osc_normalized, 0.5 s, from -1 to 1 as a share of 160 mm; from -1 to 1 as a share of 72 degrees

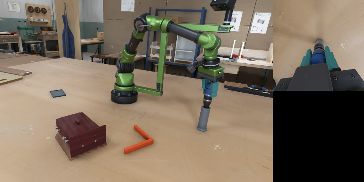R 115 492 184, -17 14 -98, 64 77 0, 36. Camera 928 512 450, -85 -39 -35, -44 90 5

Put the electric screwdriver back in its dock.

[-0.002, -0.005, -0.069, 0.000, 0.000, 0.000, 0.45]
